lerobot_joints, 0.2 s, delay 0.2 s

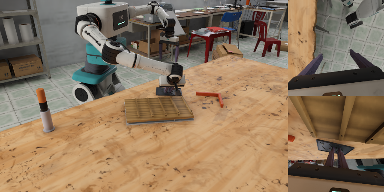R joints 74 38 -94 64 -48 75 79, 485 -137 21, -28 65 -71, -92 -40 0, 13. L joints 101 68 -113 121 -93 77 -50, 376 299 62, 0 1 -100, -97 23 0, 116. Torso joints 306. Base. Camera 751 -1279 580, -30 84 -45, 94 34 0
{"right_j1.pos": 74.2, "right_j2.pos": 38.1, "right_j3.pos": -94.4, "right_j4.pos": 63.9, "right_j5.pos": -48.0, "right_j6.pos": 74.9, "right_j7.pos": 79.1, "right_grip.pos": 10, "left_j1.pos": 101.5, "left_j2.pos": 67.5, "left_j3.pos": -113.2, "left_j4.pos": 121.5, "left_j5.pos": -93.3, "left_j6.pos": 77.1, "left_j7.pos": -50.0, "left_grip.pos": 90, "t1.pos": 305.6, "forward.pos": 0.0, "left.pos": 0.0, "turn_left.pos": 0.0}

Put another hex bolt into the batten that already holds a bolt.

{"right_j1.pos": 74.1, "right_j2.pos": 38.1, "right_j3.pos": -94.4, "right_j4.pos": 63.9, "right_j5.pos": -48.0, "right_j6.pos": 74.8, "right_j7.pos": 79.1, "right_grip.pos": 0, "left_j1.pos": 101.4, "left_j2.pos": 67.5, "left_j3.pos": -113.2, "left_j4.pos": 121.5, "left_j5.pos": -93.3, "left_j6.pos": 77.1, "left_j7.pos": -50.0, "left_grip.pos": 90, "t1.pos": 305.6, "forward.pos": 0.0, "left.pos": 0.0, "turn_left.pos": 0.0}
